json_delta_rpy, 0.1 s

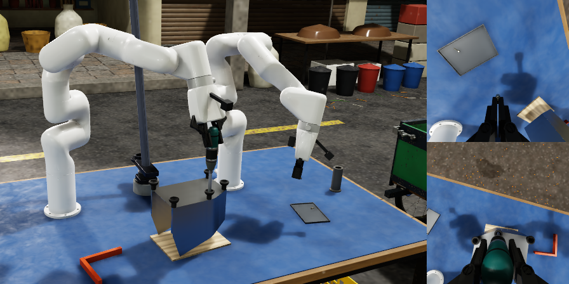R 477 40 377, 36 12 -92, 28 -96 -1, 34. L 388 424 179, 9 -22 -97, 76 -61 21, 2. Camera 1766 -600 882, -84 42 -34, 43 90 5

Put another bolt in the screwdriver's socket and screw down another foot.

{"right": {"grip": 0.00}, "left": {"position": {"x": -2.9, "y": -9.6, "z": 4.9}, "rotation": {"roll": -0.3, "pitch": -2.0, "yaw": -4.9}, "grip": 0.00}}
